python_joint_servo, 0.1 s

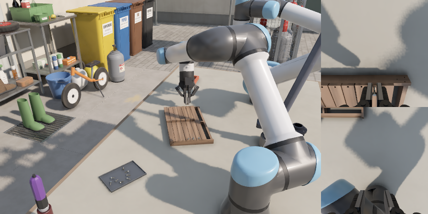R joints -18 -56 131 75 90 -45, 220 -331 1023, -1 0 -100, 45 -89 0, 30. L joints 49 47 64 94 95 166, 433 -186 818, -13 27 -95, -90 -44 0, 6. Camera 72 1046 1454, 34 -82 -47, -93 -38 -2
right.servo_j([-0.315, -0.982, 2.285, 1.302, 1.572, -0.777])
right.gripper.move(0.030)
left.servo_j([0.857, 0.819, 1.112, 1.634, 1.650, 2.897])
left.gripper.move(0.006)

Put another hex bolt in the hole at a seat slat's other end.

left.servo_j([0.857, 0.823, 1.115, 1.641, 1.650, 2.897])
left.gripper.move(0.005)
